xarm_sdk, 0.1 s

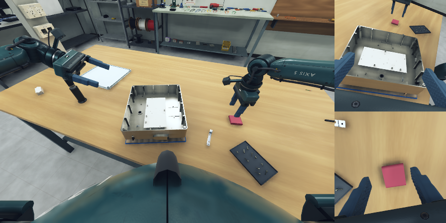R 490 -312 93, 0 0 -100, 100 -7 0, 64. L 517 251 253, 0 -91 -42, -100 -1 0, 110. Base. Head 0 48. Camera 108 0 498, 67 0 -74, 0 -100 0
right.set_servo_cartesian([489.7, -312.0, 93.4, -179.8, -0.2, 85.9])
right.set_gripper_position(495)
left.set_servo_cartesian([516.6, 250.9, 253.3, 179.7, -65.1, -89.5])
left.set_gripper_position(850)
base.move(0.0, 0.0, 0.0)
head.move(0.0, 48.0)

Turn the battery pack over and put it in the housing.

right.set_servo_cartesian([489.5, -319.7, 91.0, -179.8, 0.2, 83.5])
left.set_servo_cartesian([516.6, 250.9, 253.5, 179.7, -65.1, -89.4])
base.move(0.1, 0.0, 0.0)
